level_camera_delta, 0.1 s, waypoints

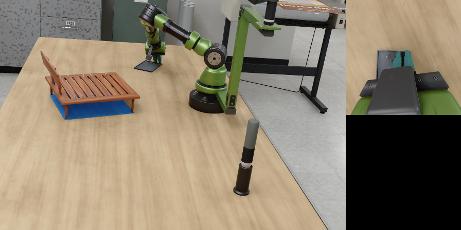R -6 724 2323, 18 81 56, 98 -11 -15, 10. Camera 748, 4 40 92, 100 -10 0

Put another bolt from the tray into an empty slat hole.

R499502500500500500500
